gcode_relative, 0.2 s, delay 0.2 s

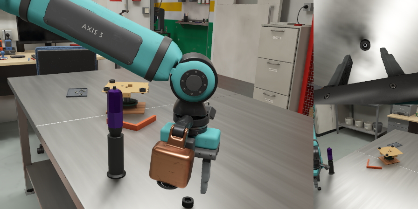R 544 -343 57, 1 0 -100, 64 -77 0, 56. Base. Camera 198 -794 398, 49 82 -29, 86 -51 2

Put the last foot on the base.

G4 P0
